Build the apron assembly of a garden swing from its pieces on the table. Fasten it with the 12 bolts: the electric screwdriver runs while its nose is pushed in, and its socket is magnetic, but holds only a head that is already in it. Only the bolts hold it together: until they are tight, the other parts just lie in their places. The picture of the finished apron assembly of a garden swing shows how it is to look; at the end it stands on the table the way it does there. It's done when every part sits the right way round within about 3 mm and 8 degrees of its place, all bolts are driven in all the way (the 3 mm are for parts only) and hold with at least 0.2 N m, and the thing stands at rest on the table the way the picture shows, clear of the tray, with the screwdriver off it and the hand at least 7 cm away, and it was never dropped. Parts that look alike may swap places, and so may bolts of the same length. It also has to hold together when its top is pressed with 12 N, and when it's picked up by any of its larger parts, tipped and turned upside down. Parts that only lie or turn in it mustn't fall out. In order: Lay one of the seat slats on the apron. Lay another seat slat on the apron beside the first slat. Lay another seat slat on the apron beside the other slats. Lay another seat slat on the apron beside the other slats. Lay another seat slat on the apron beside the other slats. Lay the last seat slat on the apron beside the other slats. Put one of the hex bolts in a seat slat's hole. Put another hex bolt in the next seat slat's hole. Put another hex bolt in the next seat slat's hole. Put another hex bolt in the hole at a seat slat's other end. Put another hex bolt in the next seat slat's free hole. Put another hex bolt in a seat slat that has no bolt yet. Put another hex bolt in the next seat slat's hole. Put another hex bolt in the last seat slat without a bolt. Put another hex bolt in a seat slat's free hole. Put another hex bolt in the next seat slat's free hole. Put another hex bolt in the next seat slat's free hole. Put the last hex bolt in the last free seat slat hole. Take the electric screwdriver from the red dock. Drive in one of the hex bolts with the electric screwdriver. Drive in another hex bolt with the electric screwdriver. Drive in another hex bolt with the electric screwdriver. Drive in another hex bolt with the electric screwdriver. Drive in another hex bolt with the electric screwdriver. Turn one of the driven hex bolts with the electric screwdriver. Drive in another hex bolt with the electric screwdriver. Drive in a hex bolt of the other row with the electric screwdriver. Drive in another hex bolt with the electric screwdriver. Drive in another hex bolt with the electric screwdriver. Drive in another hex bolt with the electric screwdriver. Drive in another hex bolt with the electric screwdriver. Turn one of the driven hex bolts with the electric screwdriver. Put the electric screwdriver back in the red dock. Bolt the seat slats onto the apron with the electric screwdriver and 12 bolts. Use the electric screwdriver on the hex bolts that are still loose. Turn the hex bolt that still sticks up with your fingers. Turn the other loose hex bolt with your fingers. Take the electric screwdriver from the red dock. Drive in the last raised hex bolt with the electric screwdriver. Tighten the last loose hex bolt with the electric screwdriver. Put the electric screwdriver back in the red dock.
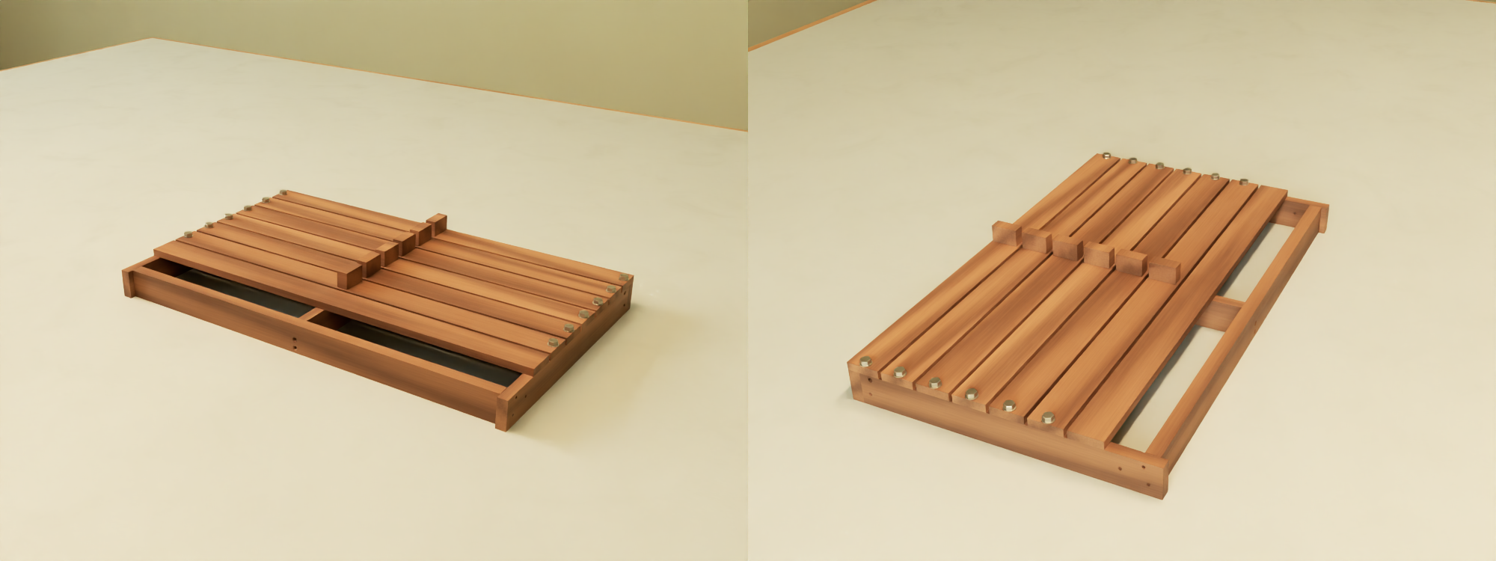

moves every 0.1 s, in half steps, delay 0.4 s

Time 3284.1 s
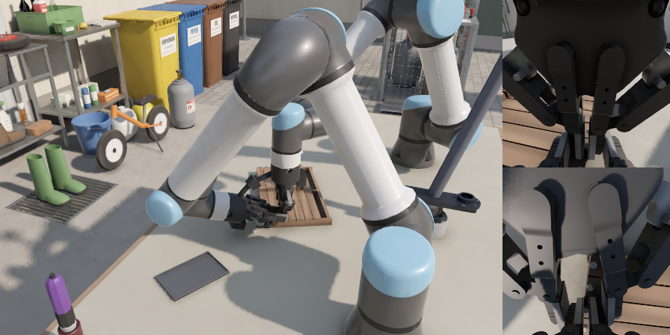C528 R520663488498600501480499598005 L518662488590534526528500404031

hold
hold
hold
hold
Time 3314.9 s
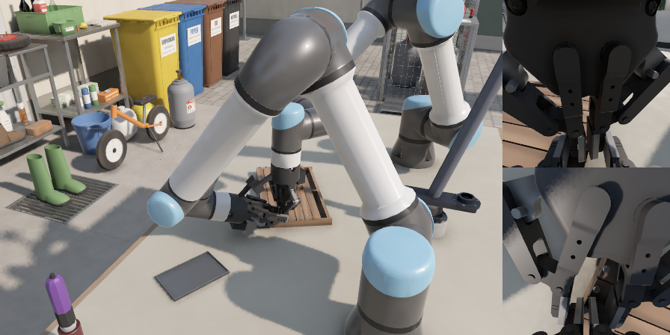C528 R520663488498600499453500588005 L518662488590534527529500404033

hold
hold
hold
hold
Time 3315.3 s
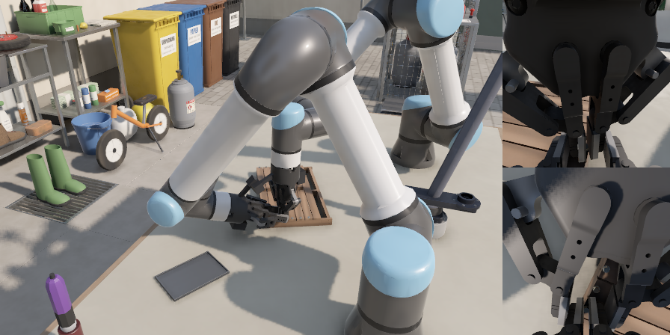C528 R520663488498600499453500588005 L518662488590534527529500404033

hold
hold
hold
hold
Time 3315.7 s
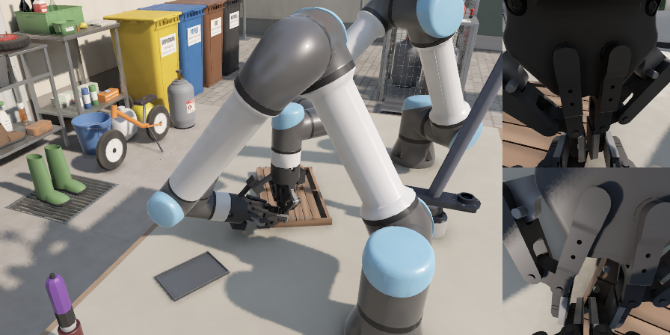C528 R520663488498600499453500588005 L518662488590534527529500404033

hold
hold
hold
hold
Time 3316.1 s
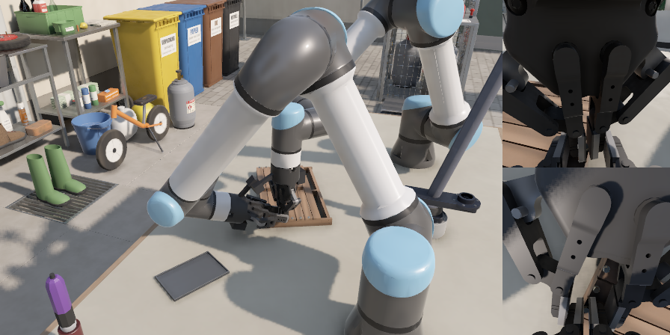C528 R520663488498600499453500588005 L518662488590534527529500404033

hold
hold
hold
hold
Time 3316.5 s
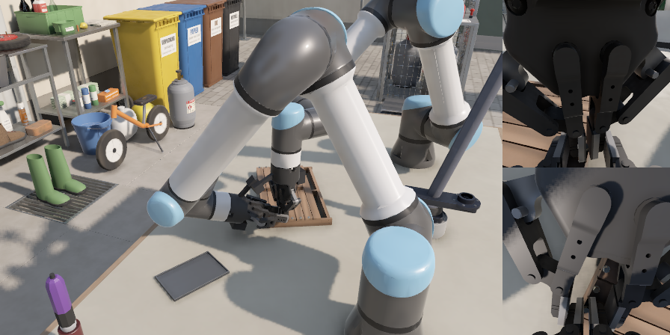C528 R520663488498600499453500588005 L518662488590534527529500404033

hold
hold
hold
hold
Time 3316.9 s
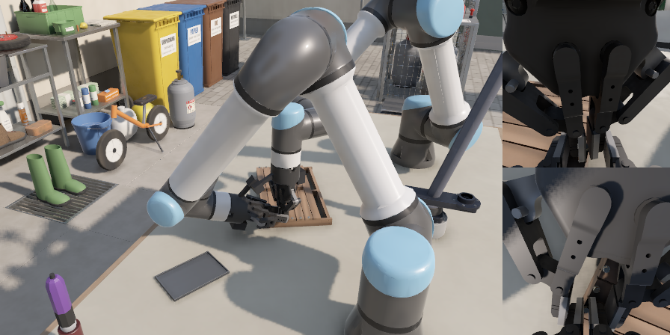C528 R520663488498600499453500588005 L518662488590534527529500404033

hold
hold
hold
hold
